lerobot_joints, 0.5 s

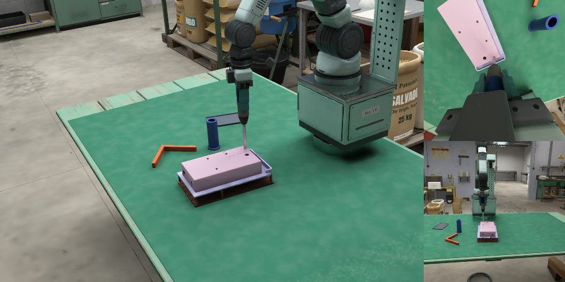R joints 0 19 -1 127 0 34 18, 371 -36 244, 1 0 -100, -33 -94 0, 35. Camera 1069 1182 854, -38 -80 -46, -88 46 -8
{"j1.pos": 0.2, "j2.pos": 19.1, "j3.pos": -0.7, "j4.pos": 126.5, "j5.pos": 0.4, "j6.pos": 33.7, "j7.pos": 18.2, "grip.pos": 38}

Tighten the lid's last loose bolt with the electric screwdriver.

{"j1.pos": 0.2, "j2.pos": 19.8, "j3.pos": -0.7, "j4.pos": 126.7, "j5.pos": 0.5, "j6.pos": 32.8, "j7.pos": 18.2, "grip.pos": 27}
